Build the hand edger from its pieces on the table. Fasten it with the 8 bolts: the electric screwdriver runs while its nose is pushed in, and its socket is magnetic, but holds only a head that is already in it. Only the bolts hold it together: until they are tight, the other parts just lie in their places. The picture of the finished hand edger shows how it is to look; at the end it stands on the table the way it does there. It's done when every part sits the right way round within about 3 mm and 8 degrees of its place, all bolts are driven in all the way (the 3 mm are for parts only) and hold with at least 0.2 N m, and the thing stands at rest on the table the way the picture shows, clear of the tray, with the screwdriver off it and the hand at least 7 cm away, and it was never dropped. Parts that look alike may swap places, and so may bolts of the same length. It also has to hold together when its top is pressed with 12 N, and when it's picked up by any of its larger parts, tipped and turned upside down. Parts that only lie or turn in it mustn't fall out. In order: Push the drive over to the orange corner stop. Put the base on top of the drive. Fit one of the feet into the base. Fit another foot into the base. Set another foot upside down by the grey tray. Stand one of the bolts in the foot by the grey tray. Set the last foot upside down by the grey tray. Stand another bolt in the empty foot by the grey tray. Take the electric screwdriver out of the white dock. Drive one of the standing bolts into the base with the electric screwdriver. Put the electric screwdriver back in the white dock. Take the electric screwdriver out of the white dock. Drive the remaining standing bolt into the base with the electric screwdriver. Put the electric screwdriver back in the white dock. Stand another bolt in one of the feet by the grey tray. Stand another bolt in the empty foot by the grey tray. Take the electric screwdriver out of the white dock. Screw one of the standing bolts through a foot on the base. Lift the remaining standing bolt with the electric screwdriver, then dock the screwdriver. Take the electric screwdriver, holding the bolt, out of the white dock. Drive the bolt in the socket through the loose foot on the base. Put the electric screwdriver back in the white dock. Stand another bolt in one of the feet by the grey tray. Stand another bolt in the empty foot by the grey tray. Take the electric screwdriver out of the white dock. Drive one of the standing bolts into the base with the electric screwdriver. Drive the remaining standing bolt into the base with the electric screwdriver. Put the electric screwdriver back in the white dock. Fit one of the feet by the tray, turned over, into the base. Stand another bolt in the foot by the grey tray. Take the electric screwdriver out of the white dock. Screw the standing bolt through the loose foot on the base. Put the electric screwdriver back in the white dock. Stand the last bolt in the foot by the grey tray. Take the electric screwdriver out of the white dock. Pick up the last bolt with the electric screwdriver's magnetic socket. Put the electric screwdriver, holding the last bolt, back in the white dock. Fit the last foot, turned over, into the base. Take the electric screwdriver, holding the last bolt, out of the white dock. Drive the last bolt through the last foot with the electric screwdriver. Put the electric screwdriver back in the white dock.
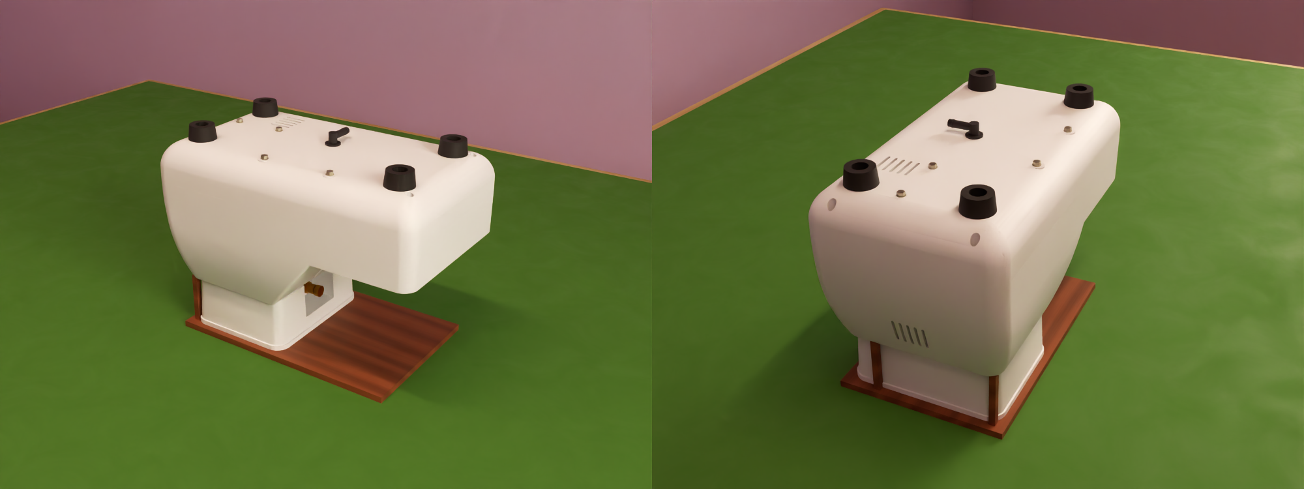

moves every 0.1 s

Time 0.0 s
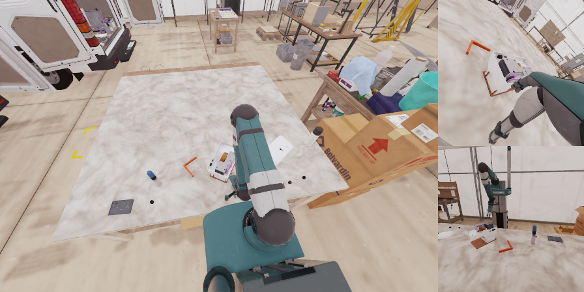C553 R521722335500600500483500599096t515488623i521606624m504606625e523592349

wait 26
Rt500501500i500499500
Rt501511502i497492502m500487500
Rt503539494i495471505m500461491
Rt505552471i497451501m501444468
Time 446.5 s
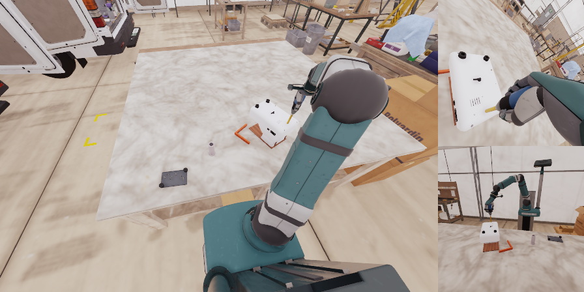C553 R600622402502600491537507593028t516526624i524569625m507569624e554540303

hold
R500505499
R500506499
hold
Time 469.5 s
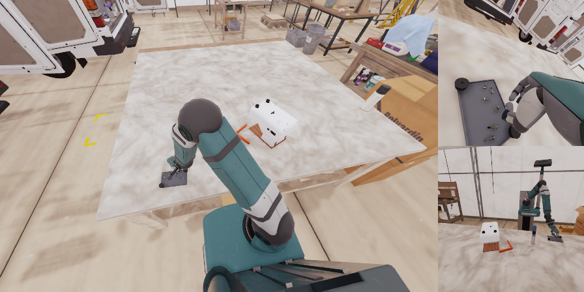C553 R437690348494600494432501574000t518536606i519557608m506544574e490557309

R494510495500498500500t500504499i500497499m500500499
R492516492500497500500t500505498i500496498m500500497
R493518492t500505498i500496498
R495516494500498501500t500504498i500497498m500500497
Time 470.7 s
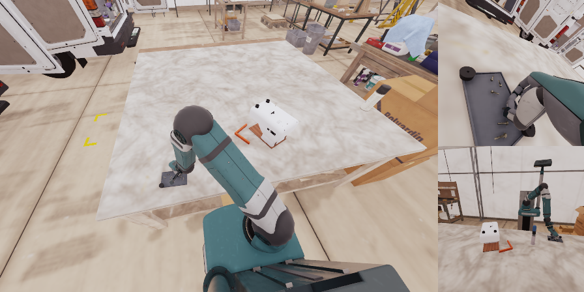C553 R437700347494600494432500573000t518542605i519553607m506544564e485565313

R509500509500503500500i500496499
R508499508i500496498m500501499
R506496506500502500500
R507492505t501505498i501496498
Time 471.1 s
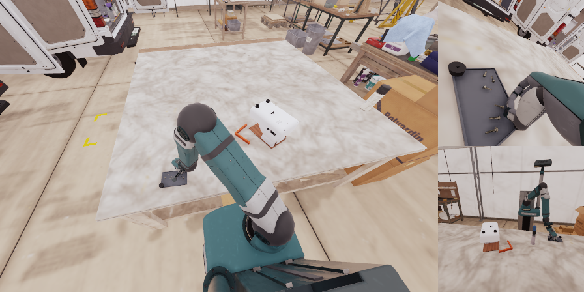C553 R441699350494600494435500576000t518542605i519553607m506545563e487564314

R512488505500502500500
R516486506500503500500
R517486506500503500500
R515490504500503500500
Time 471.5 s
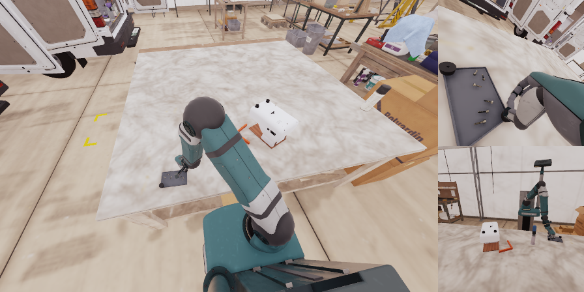C553 R446694352493600495438500578000t518542606i519553607m506545562e492559313

R508496502
hold
R501500501
hold
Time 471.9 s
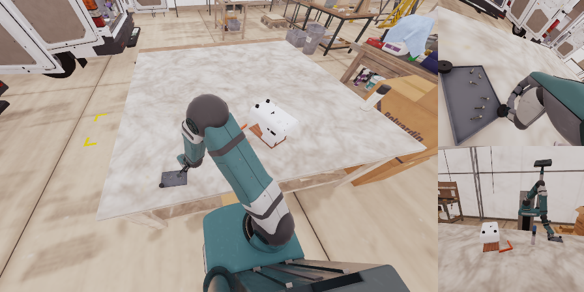C553 R449693353493600495439500579000t518542606i519553607m506545562e494558313

hold
hold
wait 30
R497503497500499500500
R492510492500497500500
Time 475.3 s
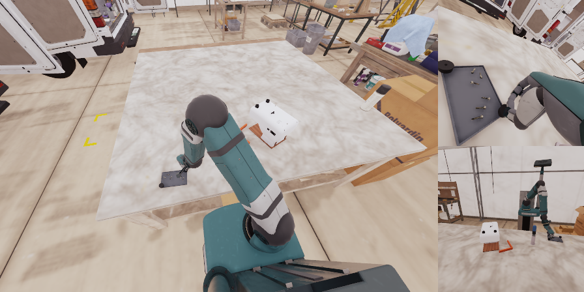C553 R447694352493600495438500579000t518542606i519553607m506545562e493558313

R489514489500497500500
R489514489500497500500
R491512493500497500500
R495510496
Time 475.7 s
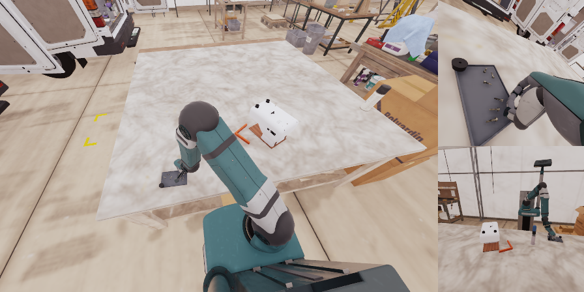C553 R444699349494600494435500576000t518542606i519553607m506545562e488563314

R496507497
R496504496500499500500
R495501495
R495500495500498500500
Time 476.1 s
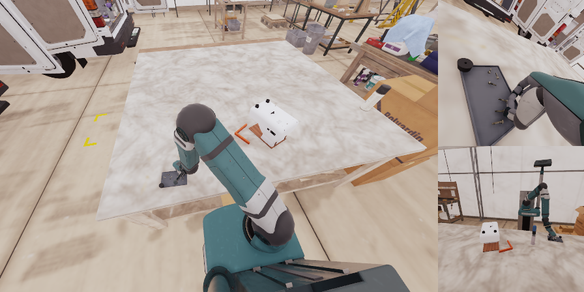C553 R442701347494600494433500575000t518542606i519553607m506545562e486564314

R494500495500498500500
R494500494500498500500
R495498493
R496495494500499500500
